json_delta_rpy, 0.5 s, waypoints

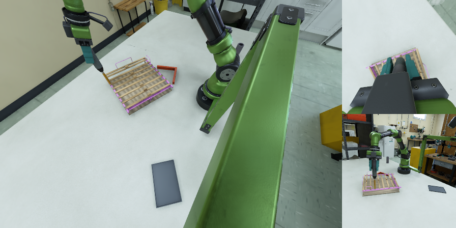R 523 231 222, 19 25 -95, 82 -58 1, 35. Camera 12 444 528, 23 -41 -88, -87 -49 0

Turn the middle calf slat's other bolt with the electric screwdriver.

{"arm": {"position": {"x": -0.1, "y": -0.1, "z": 0.4}, "grip": 0.00}}
